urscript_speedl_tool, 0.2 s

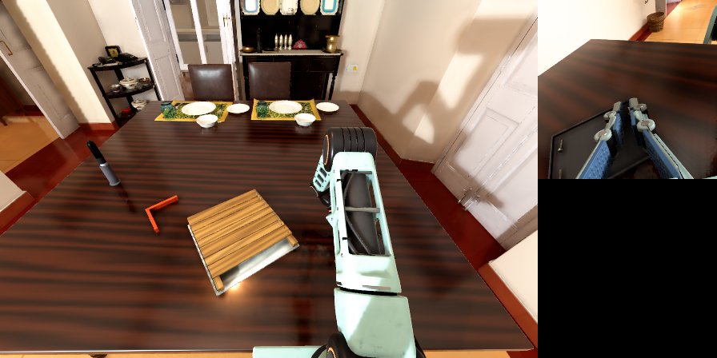R 348 663 376, 56 50 -67, -77 0 -64, 10. Base. Camera 690, 0 66 75, 100 0 0

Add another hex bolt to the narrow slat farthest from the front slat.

speedl(in_tool([-0.013, 0.003, 0.007, 0.00, 0.00, 0.00]), a=5)
rq_move(236)
set_base([0.000, 0.000, 0.00])
